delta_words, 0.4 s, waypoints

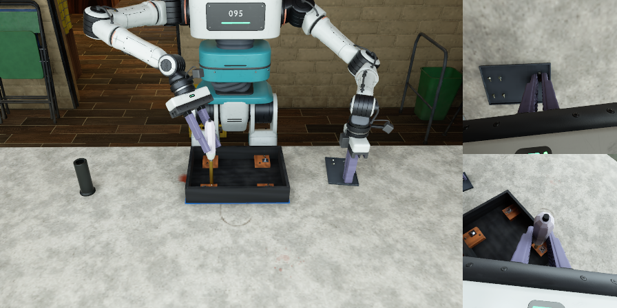R -58 612 958, 43 76 -48, -73 -1 -68, 28. L 376 766 1011, 0 100 0, -2 0 -100, 9. Base. Camera 781, 0 56 83, 100 0 0

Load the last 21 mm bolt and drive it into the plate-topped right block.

R left 1 down 8 tipaway 0 close 28 L near 1 tipaway 0 close 9 B500500500
